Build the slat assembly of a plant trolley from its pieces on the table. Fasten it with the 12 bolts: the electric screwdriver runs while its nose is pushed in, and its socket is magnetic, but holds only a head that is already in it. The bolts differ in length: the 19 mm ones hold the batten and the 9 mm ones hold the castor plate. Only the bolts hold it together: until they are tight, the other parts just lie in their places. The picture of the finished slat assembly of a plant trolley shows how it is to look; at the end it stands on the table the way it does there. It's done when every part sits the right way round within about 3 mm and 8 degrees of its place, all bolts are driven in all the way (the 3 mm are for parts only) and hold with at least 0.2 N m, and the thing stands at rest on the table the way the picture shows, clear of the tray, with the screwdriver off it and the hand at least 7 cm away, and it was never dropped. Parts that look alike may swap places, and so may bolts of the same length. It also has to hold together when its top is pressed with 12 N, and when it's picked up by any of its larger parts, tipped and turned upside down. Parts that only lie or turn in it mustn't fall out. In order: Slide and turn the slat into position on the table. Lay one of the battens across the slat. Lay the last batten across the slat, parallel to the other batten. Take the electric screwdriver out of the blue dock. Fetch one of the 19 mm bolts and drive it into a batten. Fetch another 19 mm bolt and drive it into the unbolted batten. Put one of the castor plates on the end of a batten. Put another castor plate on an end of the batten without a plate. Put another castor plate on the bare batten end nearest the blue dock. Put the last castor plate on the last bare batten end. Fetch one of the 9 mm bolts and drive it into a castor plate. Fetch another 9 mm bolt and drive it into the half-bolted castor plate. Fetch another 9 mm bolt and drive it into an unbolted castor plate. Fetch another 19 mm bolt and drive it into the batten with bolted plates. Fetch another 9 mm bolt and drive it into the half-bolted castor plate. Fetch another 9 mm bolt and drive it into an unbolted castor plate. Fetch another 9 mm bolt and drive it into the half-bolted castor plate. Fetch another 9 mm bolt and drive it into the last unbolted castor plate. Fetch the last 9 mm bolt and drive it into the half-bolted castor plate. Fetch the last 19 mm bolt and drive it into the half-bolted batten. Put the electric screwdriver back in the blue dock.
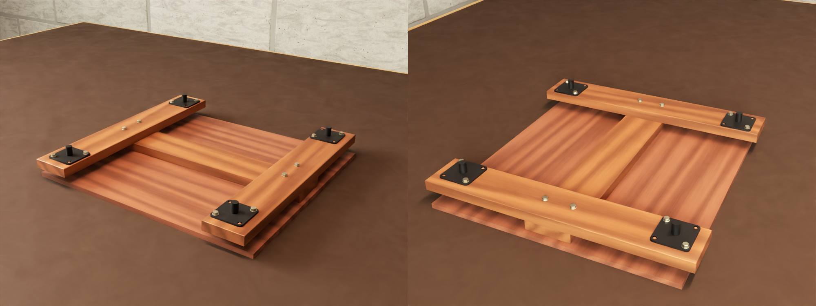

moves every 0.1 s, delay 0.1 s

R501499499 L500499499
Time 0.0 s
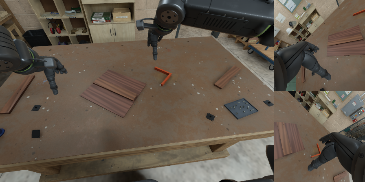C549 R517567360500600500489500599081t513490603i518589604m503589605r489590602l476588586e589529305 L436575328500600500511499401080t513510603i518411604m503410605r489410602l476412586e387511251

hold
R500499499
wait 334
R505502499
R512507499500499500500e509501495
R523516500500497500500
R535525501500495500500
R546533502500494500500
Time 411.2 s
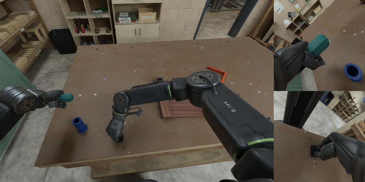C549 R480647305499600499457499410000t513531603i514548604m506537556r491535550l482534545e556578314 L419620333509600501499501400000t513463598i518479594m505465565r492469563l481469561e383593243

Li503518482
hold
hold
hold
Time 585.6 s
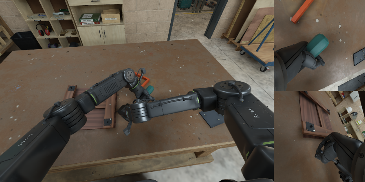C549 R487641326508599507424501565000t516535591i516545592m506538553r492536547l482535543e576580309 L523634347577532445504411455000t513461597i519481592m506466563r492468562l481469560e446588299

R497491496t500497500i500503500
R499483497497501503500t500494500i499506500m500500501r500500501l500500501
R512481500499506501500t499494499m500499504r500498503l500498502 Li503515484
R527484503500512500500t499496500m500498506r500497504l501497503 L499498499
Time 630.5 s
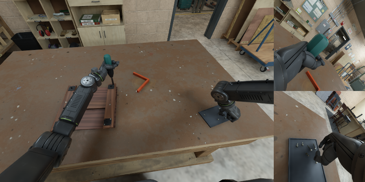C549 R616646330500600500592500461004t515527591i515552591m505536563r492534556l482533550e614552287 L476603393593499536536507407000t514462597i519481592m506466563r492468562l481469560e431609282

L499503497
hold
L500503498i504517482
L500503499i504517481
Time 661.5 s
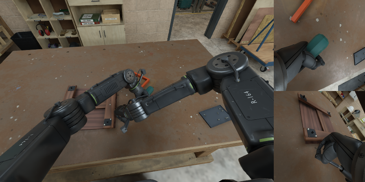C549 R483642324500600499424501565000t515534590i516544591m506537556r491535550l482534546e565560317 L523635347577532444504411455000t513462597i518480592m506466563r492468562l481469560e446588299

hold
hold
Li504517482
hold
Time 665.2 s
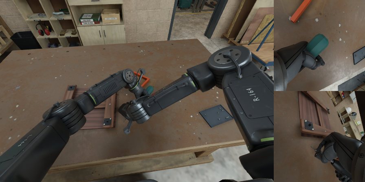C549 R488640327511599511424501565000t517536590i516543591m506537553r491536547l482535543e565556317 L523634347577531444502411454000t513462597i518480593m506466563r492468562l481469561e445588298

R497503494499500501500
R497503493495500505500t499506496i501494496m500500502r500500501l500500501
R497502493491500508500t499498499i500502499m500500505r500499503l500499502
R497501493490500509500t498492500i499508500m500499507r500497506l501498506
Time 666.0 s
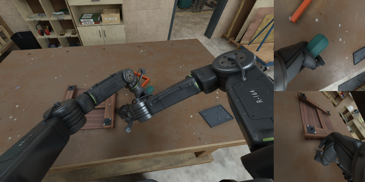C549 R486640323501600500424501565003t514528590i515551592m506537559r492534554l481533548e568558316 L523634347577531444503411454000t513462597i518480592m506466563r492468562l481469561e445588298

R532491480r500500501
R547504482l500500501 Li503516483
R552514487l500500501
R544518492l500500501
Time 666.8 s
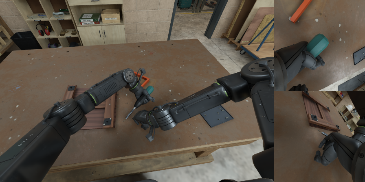C549 R505643317500600499424501565004t514527590i515551592m506537562r492534556l482533550e587559309 L523634347577531444503411454000t513462597i518480592m506466563r492468562l481469561e445588299

hold
Li503516484
hold
hold
Li504518481
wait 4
Li503517482
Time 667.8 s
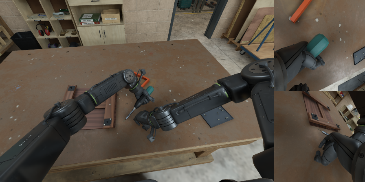C549 R506643317500600499424501565004t514527590i515551592m506537562r492534556l482533550e588559309 L523635347577531444503411454000t513462597i518480592m506466563r492468562l481469561e446588298

hold
hold
hold
Li504517482
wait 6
Li503516483
hold
hold
hold
hold
Li503516483
hold
hold
hold
hold
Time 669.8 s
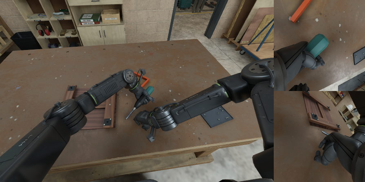C549 R506643317500600499424501565004t514527590i515551592m506537562r492534556l482533550e588559309 L523635347577531444503411454000t513462597i518480592m506466563r492468562l481469561e446588298

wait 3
Li503516484
hold
hold
Li504517481
R503499500 L497496499502500500500i504518481
R511499501e514503492 L493490501504499498500
R522498503500499500500e528505483 L485482504508499496500i503516483
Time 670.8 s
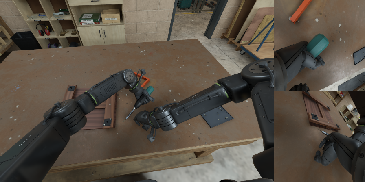C549 R506643317500600499424501565004t514527590i515551592m506537562r492534556l482533550e588559309 L523635347577531444503411454000t513462597i519480592m506466563r492468562l481469561e446588298

R536496506500498500500e542504473 L476473508512498492500
R548495509500497500500e551501463 L468465511516497490500
R557493512500497500500e554498454 L462461513518496488500
R562493513500497500500e552496449 L458459513520496486500
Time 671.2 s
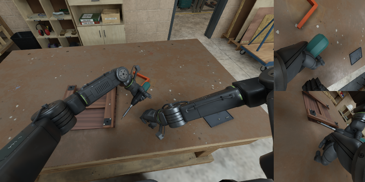C549 R516641319500600499423501564004t514527590i515551592m506537562r492534556l482533550e599559302 L518627349580531449497417445000t513462597i518480592m506466563r492468562l481469561e435588297

R566495514500497500500e547495448 L455460511520496486500
R567496514501496500500e540496448 L454463509521496486500
R567497514501496500500e534497450 L452464507521496486500
R567496513501496500500e528498452 L452466505521497485500i503516484
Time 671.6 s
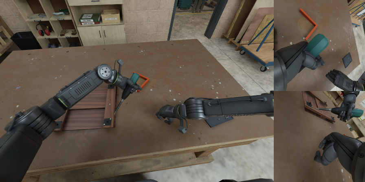C549 R536640323500600499421501561004t514527590i515551592m506537562r492534556l482533550e615559285 L505615354587529459489432428000t513462597i518480592m506466563r492468562l481469561e420590292

R568497513501496500500 L452470503521496485500
R568496513 L452473502521496485500
R568496513500496500500 L451475501520496486500i504518481
R567497513500496500500 L450478500520496486500
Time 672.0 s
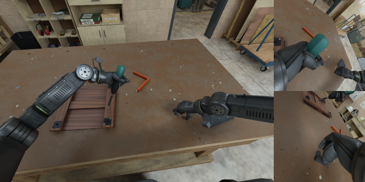C549 R557639327500600500418500558004t514527590i515551592m506537562r492534556l482533550e623557270 L490605357593522469483452414000t513462597i518479593m506466563r492468562l481469561e408593284

R567498513500496500500 L449481498520496486500
R567499514501496500500 L449484497521496486500
R568500514501496500500 L448488496521496485500i504517482
R568501514501496500500 L449491495521496485500
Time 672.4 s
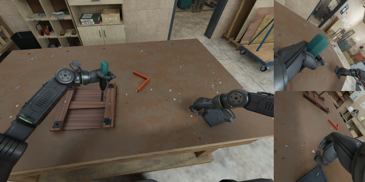C549 R579639332500600499416501555004t514527590i515551592m506537562r492534556l482533550e626557262 L475598357597513477481475405000t513462597i518480593m506466563r492468562l481469561e402598274

R567502514501496500500 L452493495520497486500
R564502513501496500500 L458495495517497488500
R561503512 L467496496513498490500
R552505510501497499500 L476498497509499493500
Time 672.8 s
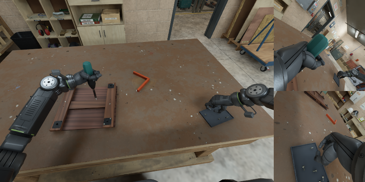C549 R600640336499600500414500551004t514527590i515551592m506537562r492534556l482533550e625558263 L460595357599502483483499401000t513462597i519480592m506466563r492468562l481469561e403605267

R536509507e492504520 Li503517483
R520512504 Le502499501
Re495502512 L498499498501500500500
Li504518480
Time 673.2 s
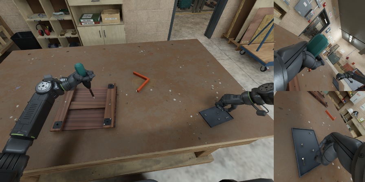C549 R614643339499600500413499549004t514527590i515551592m506537562r492534556l482533550e624560268 L454596357599497484485508402000t513462597i518479593m506466563r492468562l481469561e405607266

hold
Li504518481
Li503517483
hold
Li504518481
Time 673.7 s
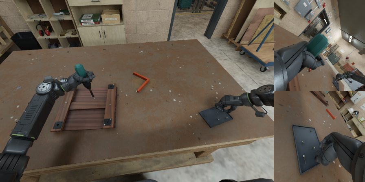C549 R615645339500600501413500549004t514527590i515551592m506537562r492534556l482533550e623561269 L454596357599497484485508402000t513462597i518479593m506466563r492468562l481469561e405607265

Li504519480
hold
hold
Lt509485493
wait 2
Li503517482
hold
Lt508485494
Li504517481
L503498499
L510498498t508484493
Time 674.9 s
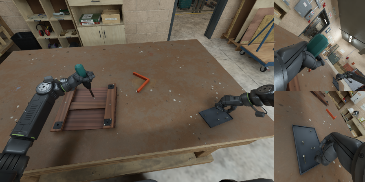C549 R615645339500600501413500549004t514527590i515551592m506537562r492534556l482533550e623561269 L454596357599497484485508402000t513462597i518480592m506466563r492468562l481469561e405607265

L521498498i503516483
L534498498
L544498498
L548497498
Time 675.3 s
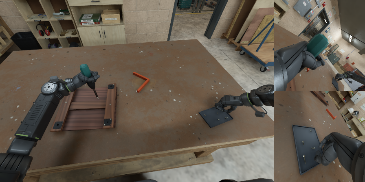C549 R615645339500600501413500549004t514527590i515551592m506537562r492534556l482533550e623561269 L461596356599497484485508402000t513462597i518480592m506466563r492468562l481469561e406608266

L545498498500500501500i503517482
L535500498
L524502498
L513506499
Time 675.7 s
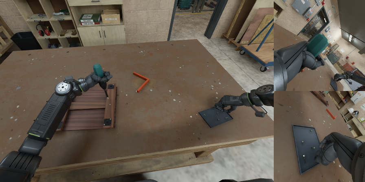C549 R615645339500600501413500549004t514527590i515551592m506537562r492534556l482533550e623561269 L474596356599497484484508402000t513462597i518480592m506466563r492468562l481469561e411611267

L506507499i504517481
hold
L500502499i503517482
Li503516483
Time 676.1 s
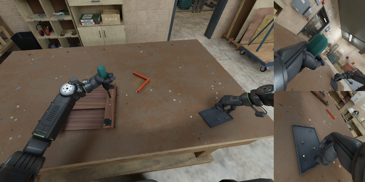C549 R615645339500600501413500549004t514527590i515551592m506537562r492534556l482533550e623561269 L477598356599497484484508402000t513462597i519481592m506466563r492468562l481469561e413612267

hold
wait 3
L498501498i503517482
L497504497
L497507497
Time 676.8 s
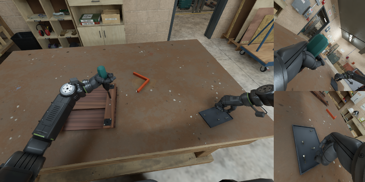C549 R615645339500600501413500549004t514527590i515551592m506537562r492534556l482533550e623561269 L477599356599497484484508402000t513462597i518480592m506466563r492468562l481469561e413612267

L498509497
L499511498
L500508499i504517482
hold
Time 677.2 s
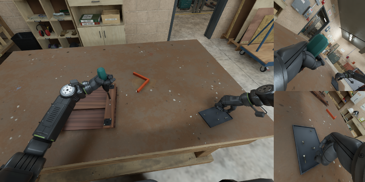C549 R614645339500600501413500549004t514527590i515551592m506537562r492534556l482533550e623561269 L476601356599498484484508402000t513462597i518480592m506466563r492468562l481469561e414613267

L501500498
L500502498
L500504499
L499506499
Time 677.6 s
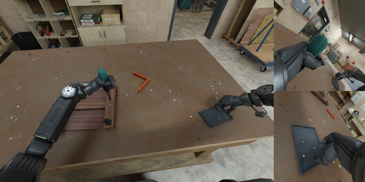C549 R615645339500600501413500549004t514527590i515551592m506537562r492534556l482533550e623561269 L476602356599498484484508402000t513462597i519480592m506466563r492468562l481469561e414613266

hold
hold
hold
Li503516483
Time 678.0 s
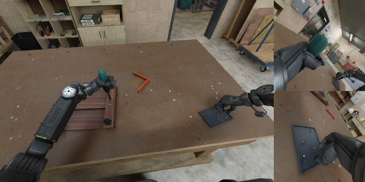C549 R614645339500600501413500549004t514527590i515551592m506537562r492534556l482533550e623561270 L476603356599499484484508402000t514462597i519480592m506466563r492468562l481469561e414613267

L499503499
L499503498
hold
hold
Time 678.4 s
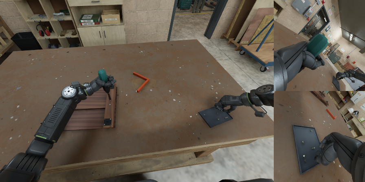C549 R614645339500600501413500549004t514527590i515551592m506537562r492534556l482533550e623561270 L476603356599499484484508402000t513462597i519480592m506466563r492468562l481469561e414613267

L500503499
Li503516483
L500503500
hold
